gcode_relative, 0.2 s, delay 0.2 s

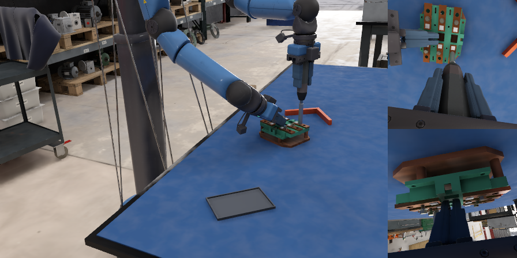R 488 -63 64, 35 71 -61, -90 43 -1, 4. L 544 -30 192, 0 0 -100, 49 87 0, 31. Base. Camera 852 -1228 559, -47 79 -39, 87 49 -6

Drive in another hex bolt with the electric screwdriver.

T1 G91 G1 X0.0 Y0.0 Z0.0 A0.0 B0.0 C0.0 S7.0
T2 G91 G1 X-3.2 Y-7.6 Z9.0 A-0.6 B-0.6 C0.1 S0.4
